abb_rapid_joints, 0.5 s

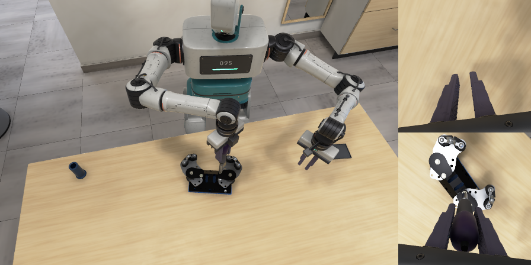R joints 104 15 -87 84 -77 97 30, 468 -29 251, 1 0 -100, -65 76 0, 35. L joints 72 55 -62 99 82 -104 -4, 473 309 149, 0 0 -100, -71 -71 0, 20. Torso joints 323. Base. Camera 926 -127 1114, -54 1 -84, 4 100 -1
T_ROB_R: MoveAbsJ [104.5,14.9,-87.4,83.6,-77.2,97.5,29.5], vmax, fine, tool0;
T_ROB_R: g_MoveTo 34.5;
T_ROB_L: MoveAbsJ [72.3,54.6,-62.5,98.6,81.5,-104.0,-4.4], vmax, fine, tool0;
T_ROB_L: g_MoveTo 20.4;
Set_torso [323.3];
Set_base [0.0,0.0,0.0];

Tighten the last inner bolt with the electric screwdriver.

T_ROB_R: MoveAbsJ [103.3,15.1,-88.1,84.2,-77.9,96.6,29.6], vmax, fine, tool0;
T_ROB_R: g_MoveTo 24.5;
T_ROB_L: MoveAbsJ [72.3,54.6,-62.5,98.7,81.5,-104.0,-4.4], vmax, fine, tool0;
Set_base [-0.1,0.1,0.0];
